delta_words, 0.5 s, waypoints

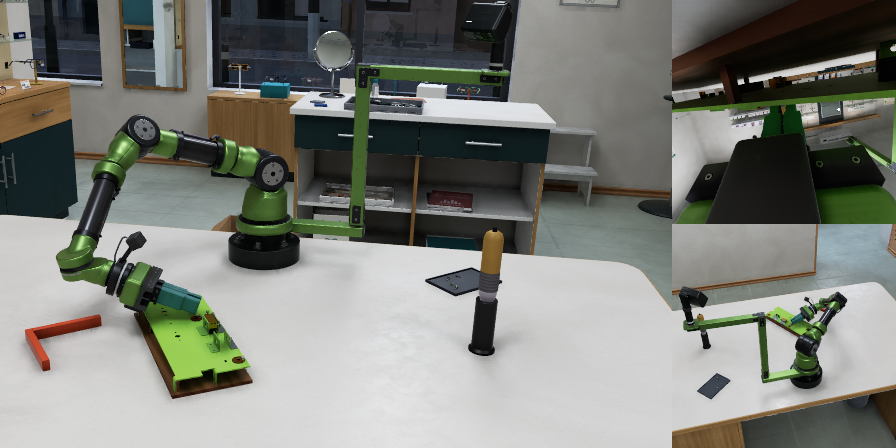R -243 555 1214, 94 34 4, -4 1 100, 6. Camera 612, 1 31 95, 100 -4 0

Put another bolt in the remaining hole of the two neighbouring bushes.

R down 8 tipaway 0 close 6
